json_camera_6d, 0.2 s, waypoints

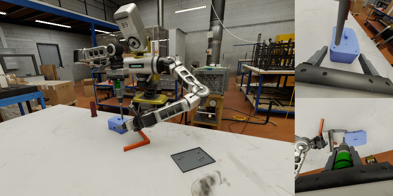R -144 -29 711, 5 96 27, -85 -10 51, 35. L -122 149 781, -62 24 74, 71 -23 67, 90. Base. Camera 406, -5 -96 -28
{"right": {"position": [-0.144, -0.029, 0.711], "rotation": [-0.522, 0.254, -0.814, -0.852, -0.101, 0.514], "gripper": 0.035}, "left": {"position": [-0.122, 0.149, 0.781], "rotation": [-0.333, -0.943, 0.025, 0.707, -0.232, 0.668], "gripper": 0.090}, "base": [0.000, 0.000, 0.000]}

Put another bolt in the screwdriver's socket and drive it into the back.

{"right": {"position": [-0.155, -0.028, 0.716], "rotation": [-0.428, 0.266, -0.864, -0.903, -0.077, 0.424], "gripper": 0.024}, "left": {"position": [-0.132, 0.153, 0.794], "rotation": [-0.341, -0.939, 0.037, 0.712, -0.233, 0.663], "gripper": 0.090}, "base": [0.000, 0.000, 0.000]}
